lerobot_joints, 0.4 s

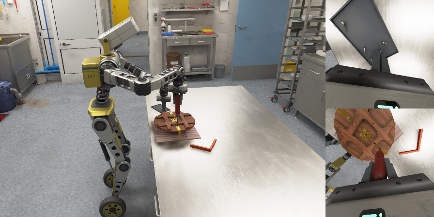R joints 85 51 -82 96 87 -95 -16, 471 -256 251, 0 0 -100, 87 -50 0, 31. L joints 43 32 -65 89 -128 85 125, 429 158 19, 0 0 -100, 97 -26 0, 2. Torso joints 457. Base. Camera 214 -1779 926, 10 90 -42, 99 -11 -1
{"right_j1.pos": 85.1, "right_j2.pos": 51.4, "right_j3.pos": -81.7, "right_j4.pos": 95.8, "right_j5.pos": 87.4, "right_j6.pos": -94.5, "right_j7.pos": -16.1, "right_grip.pos": 28, "left_j1.pos": 42.6, "left_j2.pos": 32.3, "left_j3.pos": -65.4, "left_j4.pos": 89.2, "left_j5.pos": -128.5, "left_j6.pos": 85.4, "left_j7.pos": 124.7, "left_grip.pos": 2, "t1.pos": 457.1, "forward.pos": 0.0, "left.pos": 0.0, "turn_left.pos": 0.0}

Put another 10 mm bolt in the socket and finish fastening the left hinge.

{"right_j1.pos": 84.3, "right_j2.pos": 51.4, "right_j3.pos": -82.0, "right_j4.pos": 95.6, "right_j5.pos": 86.9, "right_j6.pos": -93.7, "right_j7.pos": -16.2, "right_grip.pos": 0, "left_j1.pos": 44.1, "left_j2.pos": 36.5, "left_j3.pos": -63.1, "left_j4.pos": 95.4, "left_j5.pos": -121.9, "left_j6.pos": 83.0, "left_j7.pos": 110.9, "left_grip.pos": 0, "t1.pos": 456.9, "forward.pos": 0.0, "left.pos": 0.0, "turn_left.pos": 0.0}
